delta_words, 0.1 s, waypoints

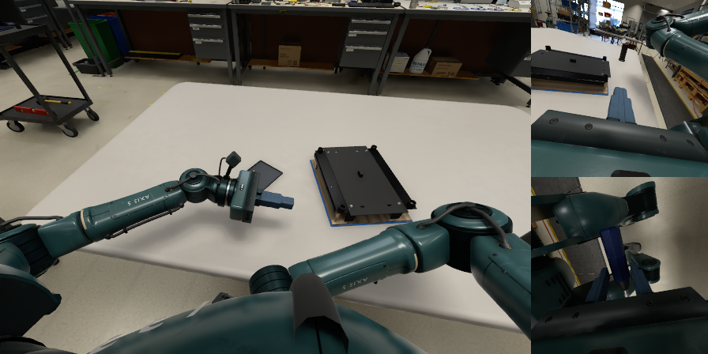R -7 526 34, -9 95 -31, 18 32 93, 37. L 50 388 305, 98 16 -11, -11 0 -99, 0. Base. Head 10 45. Camera 1256, 0 71 71, 100 0 0

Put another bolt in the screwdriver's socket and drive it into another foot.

R left 1 down 5 near 1 tipaway 0 L left 1 tipaway 0 open 1 B500500500 E498505
